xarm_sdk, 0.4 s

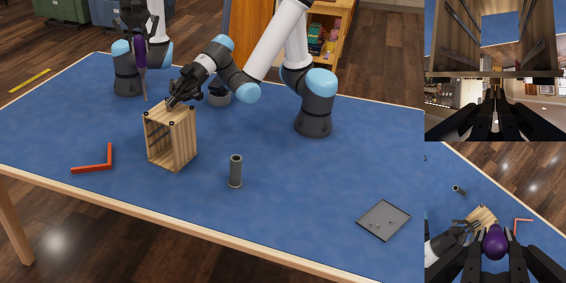R 480 -69 427, 27 21 -94, 62 -79 0, 31. L 422 -6 226, 85 -31 -42, 34 94 0, 2. Camera 1363 506 845, -75 -30 -59, -37 93 0
right.set_servo_cartesian([480.3, -69.1, 427.2, 180.0, -20.1, 38.0])
right.set_gripper_position(309)
left.set_servo_cartesian([422.5, -6.5, 225.6, -179.3, 65.1, 160.5])
left.set_gripper_position(19)

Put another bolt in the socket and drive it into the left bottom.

right.set_servo_cartesian([455.1, -27.9, 441.9, 180.4, -20.1, 41.6])
right.set_gripper_position(215)
left.set_servo_cartesian([422.5, -6.5, 227.6, -179.2, 64.8, 160.6])
left.set_gripper_position(0)
